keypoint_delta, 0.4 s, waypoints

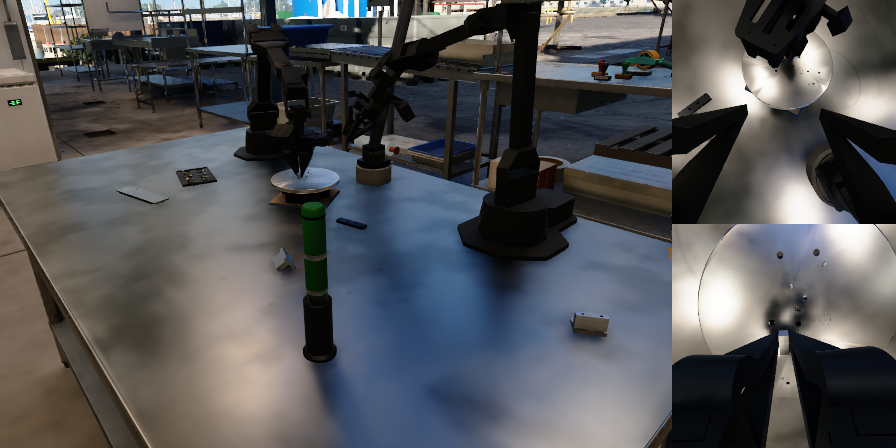R -102 371 1183, -1 100 1, 96 1 -28, 8. L 27 279 1194, -55 83 -8, -15 0 99, 66. Camera 438, -1 40 92, 100 3 0

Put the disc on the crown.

R498505498506501500491501504 L499500501502501498502500498
